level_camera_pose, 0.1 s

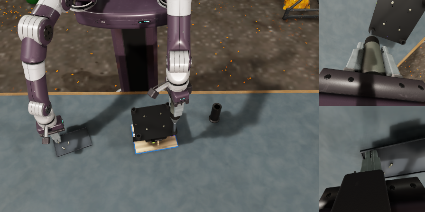R -434 1086 632, 0 100 0, 95 0 33, 1. L 51 836 606, 0 100 -2, -32 2 95, 35. Base. Camera 1101, 0 81 59, 100 1 0
R391772408500600500595500533001 L513709402500600498468502595035 B500500500

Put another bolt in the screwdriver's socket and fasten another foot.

R392772408500600500595500533000 L513710402500600498468502595026
